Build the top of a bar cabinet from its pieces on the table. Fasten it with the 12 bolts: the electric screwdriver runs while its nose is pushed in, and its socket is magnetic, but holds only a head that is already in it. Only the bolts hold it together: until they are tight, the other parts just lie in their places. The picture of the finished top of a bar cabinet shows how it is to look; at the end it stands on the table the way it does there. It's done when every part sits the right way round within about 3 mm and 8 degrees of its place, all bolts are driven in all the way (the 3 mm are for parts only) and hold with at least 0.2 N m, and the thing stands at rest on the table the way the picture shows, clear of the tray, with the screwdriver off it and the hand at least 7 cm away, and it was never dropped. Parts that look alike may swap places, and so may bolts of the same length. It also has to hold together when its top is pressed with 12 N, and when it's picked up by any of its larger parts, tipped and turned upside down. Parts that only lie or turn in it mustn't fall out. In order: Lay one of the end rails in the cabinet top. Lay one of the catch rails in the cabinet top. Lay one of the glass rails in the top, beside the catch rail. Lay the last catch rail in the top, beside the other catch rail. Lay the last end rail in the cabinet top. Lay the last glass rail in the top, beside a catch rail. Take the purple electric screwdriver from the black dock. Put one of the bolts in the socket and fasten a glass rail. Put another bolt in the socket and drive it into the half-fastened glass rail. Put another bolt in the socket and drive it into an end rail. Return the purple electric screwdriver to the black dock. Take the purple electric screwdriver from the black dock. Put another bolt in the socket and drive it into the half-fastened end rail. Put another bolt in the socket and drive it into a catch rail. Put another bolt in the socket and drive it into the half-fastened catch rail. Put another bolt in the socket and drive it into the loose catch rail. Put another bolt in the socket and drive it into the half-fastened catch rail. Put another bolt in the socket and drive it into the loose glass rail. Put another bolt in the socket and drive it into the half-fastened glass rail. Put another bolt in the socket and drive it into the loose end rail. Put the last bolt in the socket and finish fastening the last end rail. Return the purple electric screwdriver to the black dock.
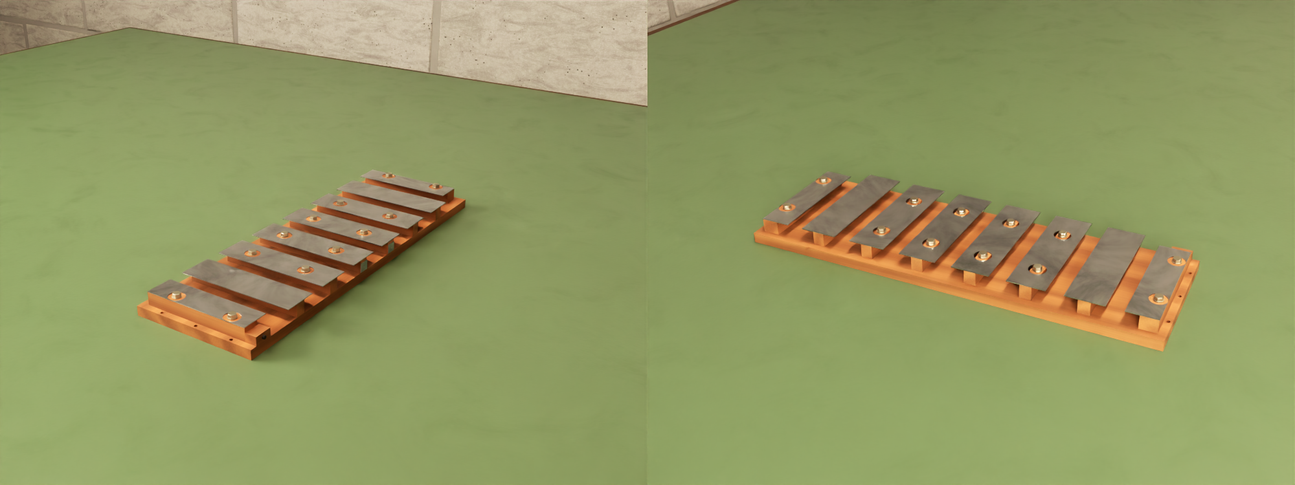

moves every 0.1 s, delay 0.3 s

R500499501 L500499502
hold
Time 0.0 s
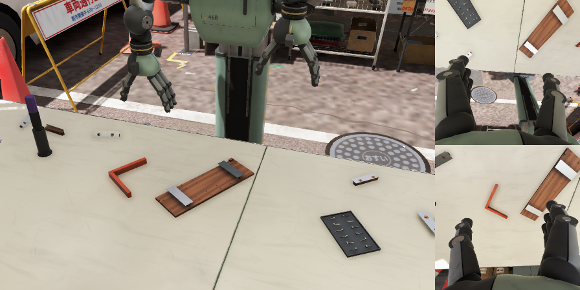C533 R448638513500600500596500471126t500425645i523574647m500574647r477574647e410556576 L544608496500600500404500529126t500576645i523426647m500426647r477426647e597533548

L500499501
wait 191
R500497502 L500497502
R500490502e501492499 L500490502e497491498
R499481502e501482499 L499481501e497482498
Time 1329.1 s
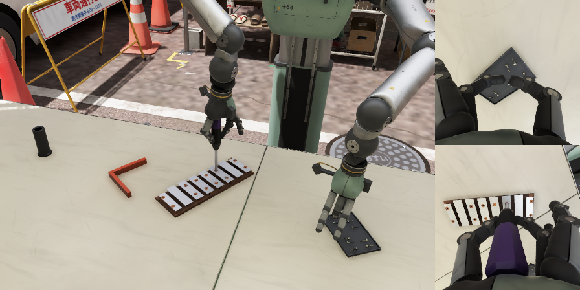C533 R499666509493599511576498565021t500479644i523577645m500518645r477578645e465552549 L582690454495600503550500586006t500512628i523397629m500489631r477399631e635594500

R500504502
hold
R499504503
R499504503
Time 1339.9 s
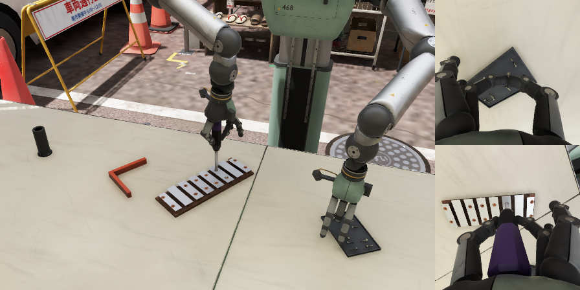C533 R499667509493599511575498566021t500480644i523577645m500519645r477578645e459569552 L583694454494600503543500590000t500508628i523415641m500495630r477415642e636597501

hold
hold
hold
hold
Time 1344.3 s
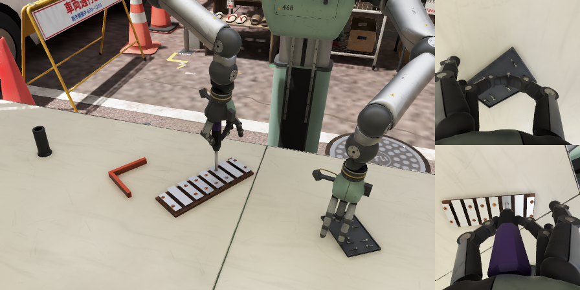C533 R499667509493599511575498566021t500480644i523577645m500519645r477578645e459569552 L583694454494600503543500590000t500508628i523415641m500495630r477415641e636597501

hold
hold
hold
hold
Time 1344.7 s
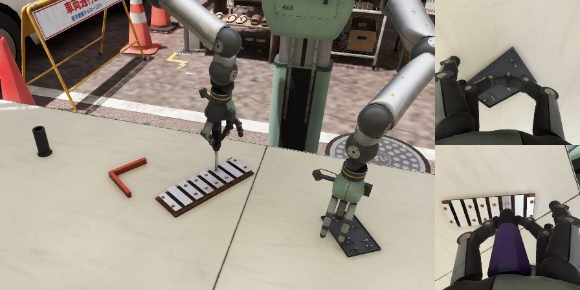C533 R499667509493599511575498566021t500480644i523577645m500519645r477578645e459569552 L583694454494600503543500590000t500508628i523415641m500495630r477415641e636597501

hold
hold
hold
hold
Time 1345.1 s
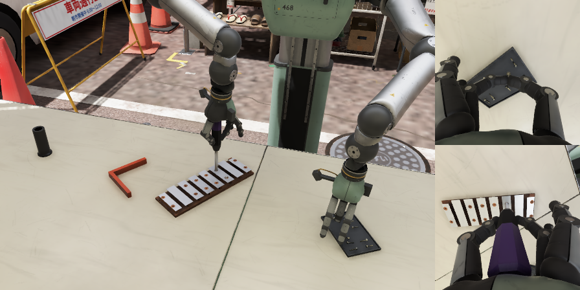C533 R499667509493599511575498566021t500480644i523577645m500519645r477578645e459569552 L583694454494600503543500590000t500508628i523415641m500495630r477415641e636597501

hold
hold
hold
R499504504499500500500 L500498501
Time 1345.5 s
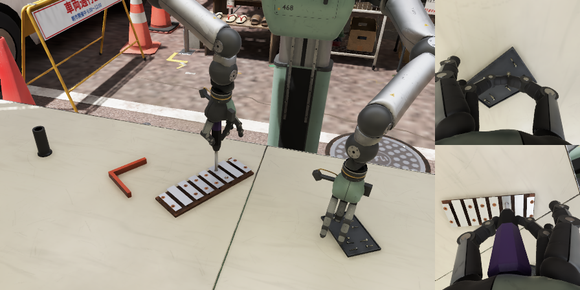C533 R499667509493599511575498566021t500480644i523577645m500519645r477578645e459569552 L583694454494600503543500590000t500508628i523415641m500495630r477415641e636597501

R499500510494500499500e489495511 L499495501500499501500
R498497516488500499500e478489523 L497491502500498504500
R497500522484500498500t500523489 L492489507500497511500
R497503525482500497500 L487489512501494519500
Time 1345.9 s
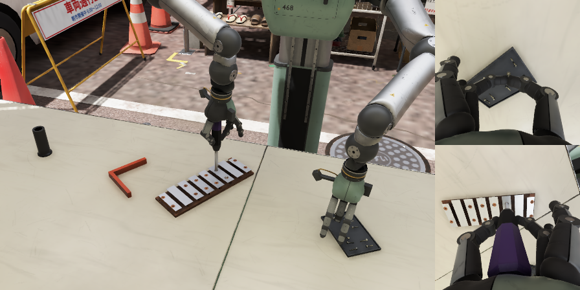C533 R499667509494599509575499566021t500480644i523577645m500519645r477578645e456568554 L583694454494600503543500590000t500508628i523415641m500495630r477415641e636596501

R497503523482500497500 L479488514502491529500
R497506522484500497500 L474492519504489538500e554525526
R498503515489500498500 L470494521506488543500
R500499508494501499500m500465482 L467495521508489545500
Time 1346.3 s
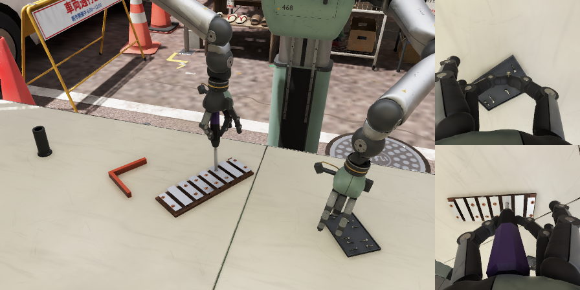C533 R498667516497599488575510565021t500480644i523577645m500519645r477578645e446567565 L579690456478598502538506592000t500508628i523415641m500495630r477415641e646598502

R501495502 L467497520510490545500
R501492499 L467497519511492545500
R505488496501501500500t500523490 L469498519510494541500
R511484491503502500500 L473499518509496536500
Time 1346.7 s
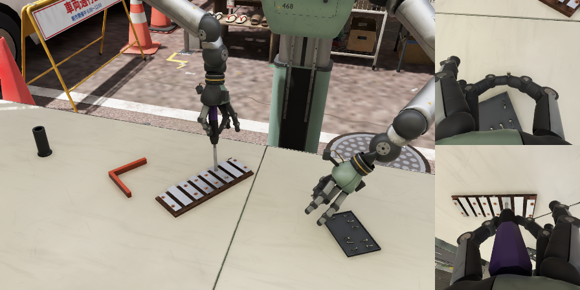C533 R497668522500596471576519562022t500480643i523577645m500519646r477578645e438570578 L562686466421562501512514598000t500508628i523415641m500495630r477415641e667617520

R518482483506504500500e520485465 L481499513507497526500
R525481475508505500500 L488500508505498516500e479517507
R531479470509506500500m500464481e536482453 L495500504502499508500t500497499
R534477468510507500500e544474453 Li500502502m500505497r500502501
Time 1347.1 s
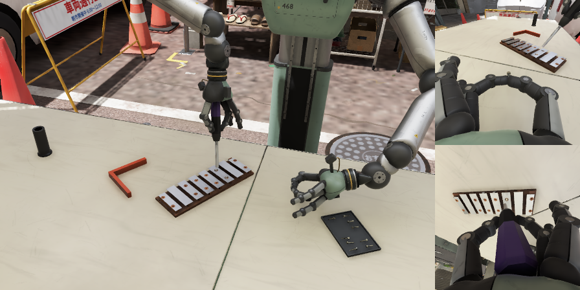C533 R500662519500597474578517560021t500480643i523577645m500519646r477578645e443566570 L549684473401511499499503600000t500508628i523415641m500495630r477415641e657633530

R534477468510507501500e550468457 L500498501500500501500i500504502r500504502
R534478467509507501500e557465461 L500499502i500502501r500502501
R533479466509507501500e560472466 Lr500499500
R533481466509507501500e563480470 Li500498499m500505497
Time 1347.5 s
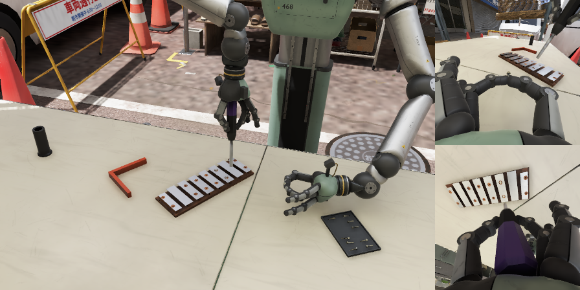C533 R512655507498599486583509555021t500480643i523577645m500519646r477578645e456559555 L546684473400500498498500600000t500507628i523415641m500495630r477416642e655635531

R532483467509507501500e564488474 Li500498499
R531484468507506501500e567492479
R532491470505504501500e567500483 Lr500499500
R533498473503503501500t500522490
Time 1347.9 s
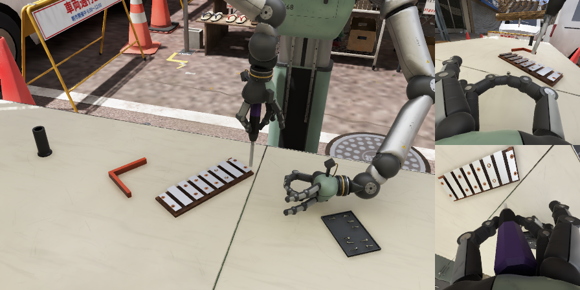C533 R529646490495600503589503546021t500480643i523577645m500519646r477578645e489545538 L547684474400500498498499600000t500507629i523417642m500495630r477416642e655635531

R528503479 Li500499500
R522507485 L499499501r500499499
R512506491
R505504496
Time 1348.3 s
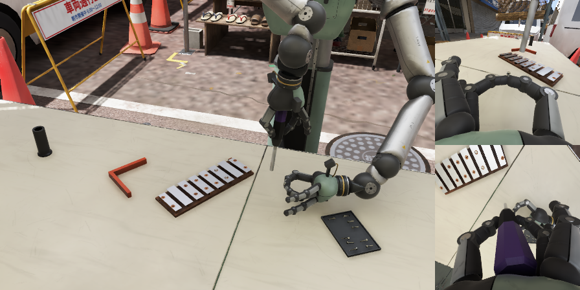C533 R544643478494599512591501540021t500480643i523577645m500519646r477578645e516548532 L547684474400500498498499600000t500507629i523416642m500495630r477415642e655635531

Lr500501500
hold
hold
R500499502
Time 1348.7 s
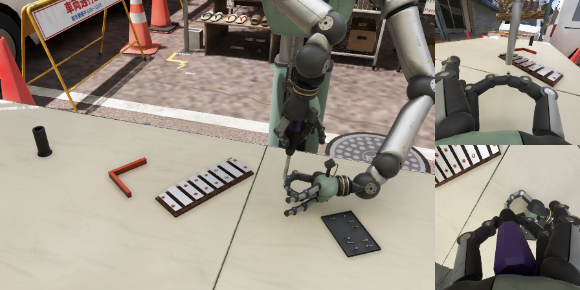C533 R549646473494599511592501540021t500480643i523577645m500519646r477578645e522552532 L547684473400500498498499600000t500507629i523415642m500495630r477414641e655635531

hold
hold
hold
hold
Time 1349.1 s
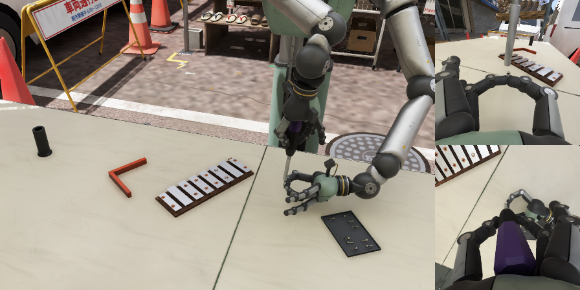C533 R549646473494599511591501540021t500480643i523577645m500519646r477578645e522552532 L547684474400500498498499600000t500507629i523415642m500495630r477415642e655635531

hold
hold
hold
Rm500464480
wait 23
Rt500522491
hold
hold
Rt500522490
hold
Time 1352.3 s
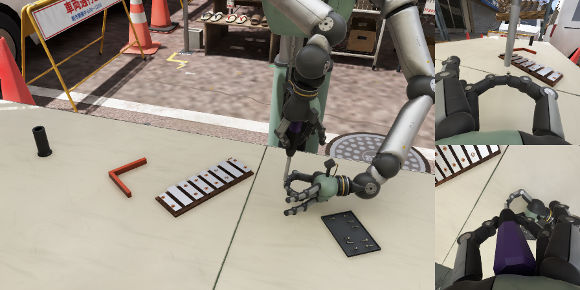C533 R549646473494599511591501540021t500480644i523577645m500519646r477578645e522552532 L547684473400500498498499600000t500507629i523415642m500495630r477415642e655635531

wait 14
R499498502501501500500
R498499502
R498500501501502500500
R498501502501504499500
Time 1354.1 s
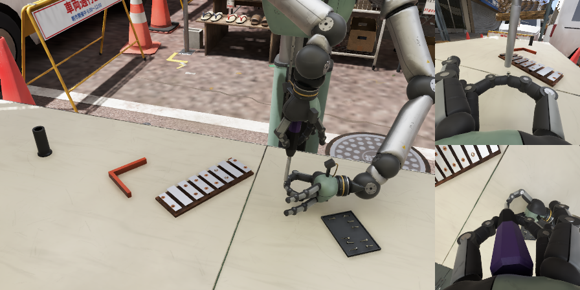C533 R549646473494599511592501540021t500480644i523577645m500519646r477578645e523552532 L547684473400500498498499600000t500507629i523415642m500495630r477415642e655635531

R499502502501504499500
R499501501501503500500
hold
R499499502500501500500
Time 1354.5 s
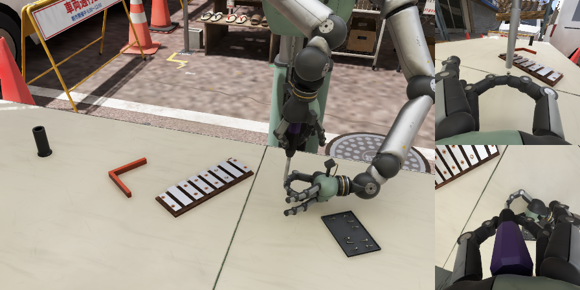C533 R548647473495599514593500536021t500480644i523577645m500519646r477578645e524554531 L547684473400500498498499600000t500507629i523415642m500495630r477415642e655635531

hold
hold
hold
hold
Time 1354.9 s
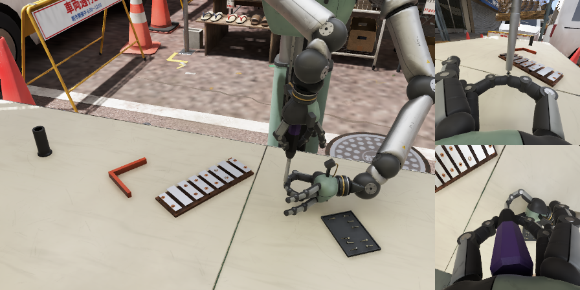C533 R548648473495599515594499534021t500480644i523577645m500519646r477578645e525555531 L547684473400500498498499600000t500507629i523415642m500495630r477415642e655635531

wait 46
Rm500464479
hold
hold
Rm500464480
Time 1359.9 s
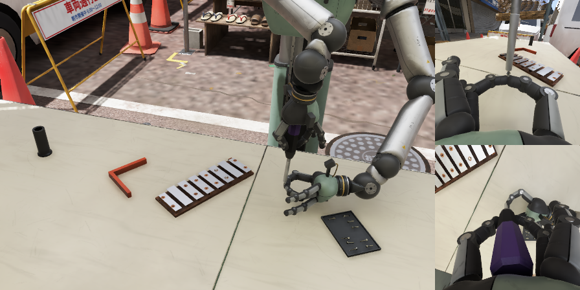C533 R548648473495599514594499534021t500480644i523577645m500519646r477578645e525555531 L547684473400500498498499600000t500507629i523415642m500495630r477415642e655635531

R499499502
R499501502500501500500
R499503502
R499502502
hold
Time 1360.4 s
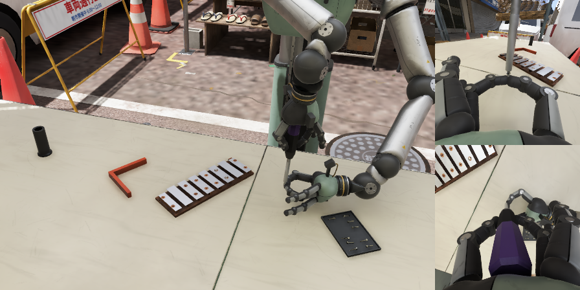C533 R548648473495599515594499533021t500480644i523577645m500519645r477578645e525556531 L547684473400500498498499600000t500507629i523415642m500495630r477415642e655635531

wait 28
R500499503
hold
R499499503
hold
R499498503
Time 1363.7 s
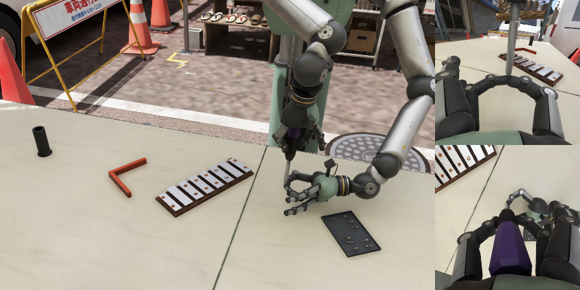C533 R549650473495599515594500533021t500480644i523577645m500519645r477578645e525556531 L547684473400500498498499600000t500507629i523415642m500495630r477415642e655635531

R499497503
R499496503
hold
hold
hold
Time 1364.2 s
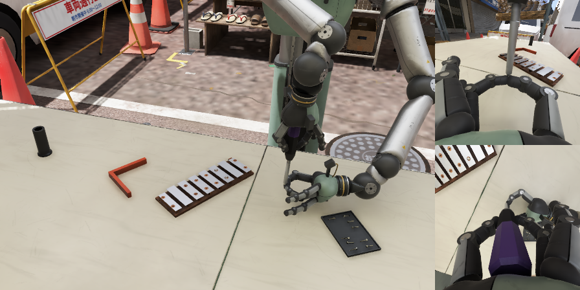C533 R548649473495599515594499533021t500480644i523577645m500519645r477578645e525556531 L547684473400500498498499600000t500507629i523415642m500495630r477415642e655635531

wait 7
R499497502
R499495502
R499493502
R499493503
R500495503
hold
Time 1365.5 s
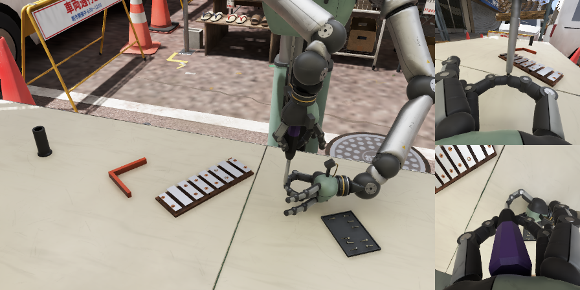C533 R548648473495599515594499533021t500480644i523577645m500519645r477578645e525555531 L547684473400500498498499600000t500507629i523415642m500495630r477415642e655635531

R499498503
hold
R499498502
hold
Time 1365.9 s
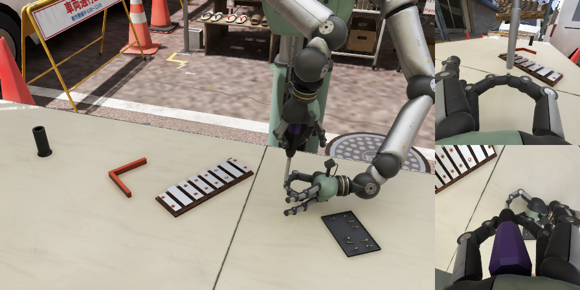C533 R549647473495599515594499533021t500480644i523577645m500519645r477578645e525555531 L547684473400500498498499600000t500507629i523415642m500495630r477415642e655635531

hold
hold
hold
R499498503
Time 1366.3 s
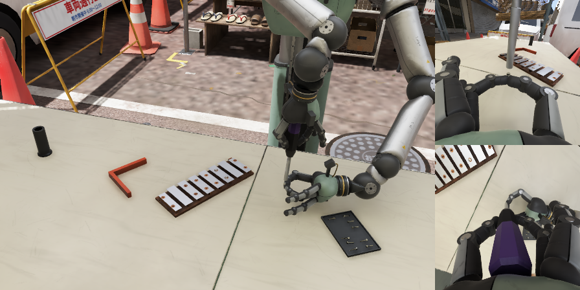C533 R549647473495599515594499533021t500480644i523577645m500519645r477578645e525555531 L547684473400500498498499600000t500507629i523415642m500495630r477415642e655635531

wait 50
R499500502500502500500
R499501502499504500500
R499502503499506501500
R499501503500506501500
R499500503500505500500
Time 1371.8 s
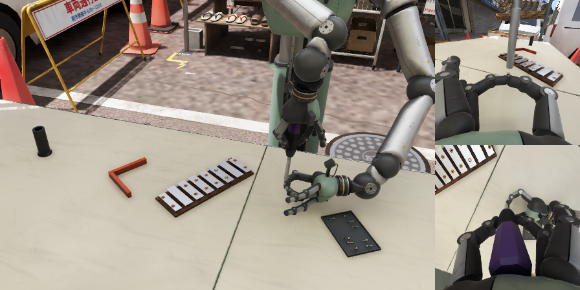C533 R549647473496599515595500531021t500480644i523577645m500519645r477578645e524555531 L547684473400500498498499600000t500507629i523415642m500495630r477415642e655635531

R499499502499504500500
hold
hold
hold
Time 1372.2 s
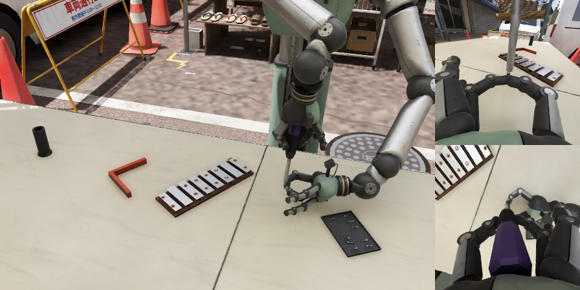C533 R548648473496599514597501523021t500480644i523577645m500519645r477578645e524556531 L547684473400500498498499600000t500507629i523415642m500495630r477415642e655635531

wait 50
R499499503
R499500503500499500500
R499502503
R499502503
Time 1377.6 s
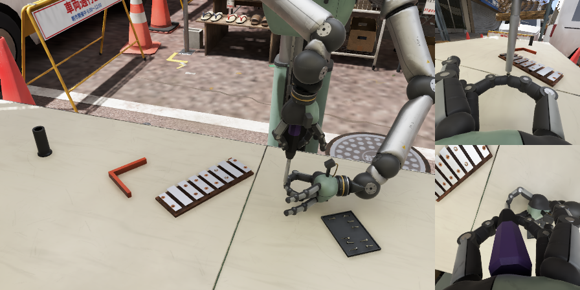C533 R549648473496599514597501522021t500480644i523577645m500519645r477578645e524556531 L547684473400500498498499600000t500507629i523415642m500495630r477415642e655635531

R499501502
hold
R499499503
hold
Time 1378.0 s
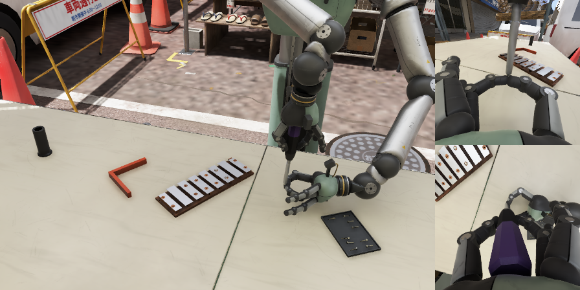C533 R548650473496599514597501523021t500480644i523577645m500519645r477578645e524557531 L547684473400500498498499600000t500507629i523415642m500495630r477415642e655635531

hold
hold
hold
hold
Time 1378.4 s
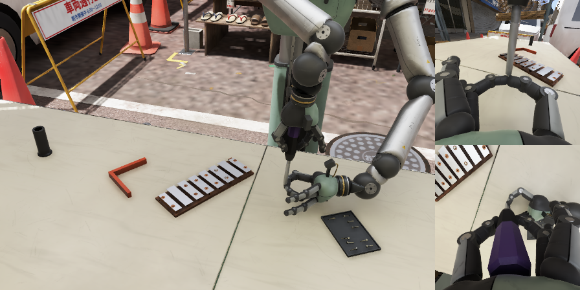C533 R548650473496599514597501523021t500480644i523577645m500519645r477578645e523557531 L547684473400500498498499600000t500507629i523415642m500495630r477415642e655635531

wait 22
R499500503
hold
hold
R499498502
R499497502
R499496502
hold
hold
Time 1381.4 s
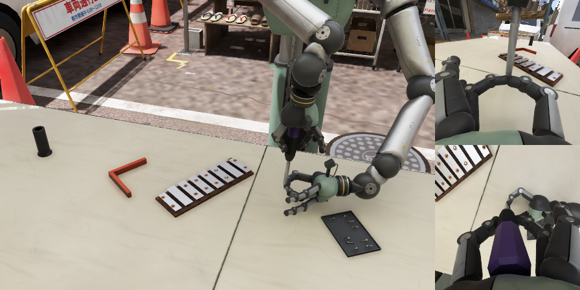C533 R548650473496599514597501523021t500480644i523577645m500519645r477578645e523557531 L547684473400500498498499600000t500507629i523415642m500495630r477415642e655635531

R499498503
hold
hold
hold
hold
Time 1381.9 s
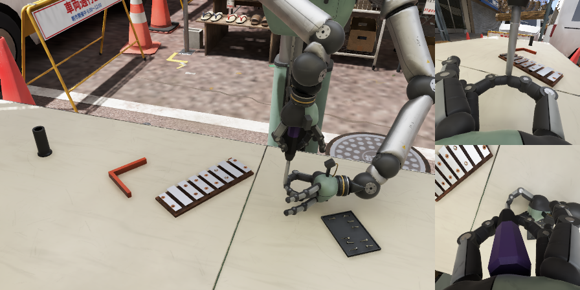C533 R548650473496599514597501523021t500480644i523577645m500519645r477578645e523557531 L547684473400500498498499600000t500507629i523415642m500495630r477415642e655635531

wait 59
Lt500498499m500504498
Lt500499499m500502499
Lt500501500m500499500
hold
Lt500501500
Lt500502500m500498500
Lt500503500m500497500
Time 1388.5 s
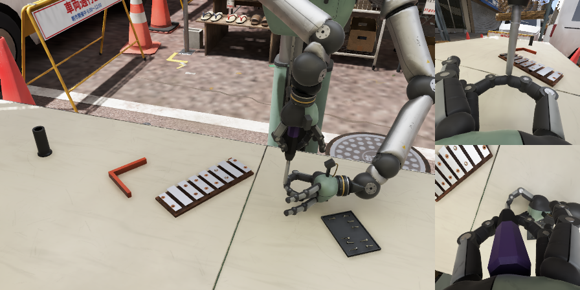C533 R548650473496599514597501523021t500480644i523577645m500519645r477578645e523557531 L547684473400500498498499600000t500508629i523415642m500494631r477415642e655635531

Rm500464479 Lt500504500i500495497m500495500r500495497
Li500489493r500489494
Li500487491r500489493
Li500489492r500489492
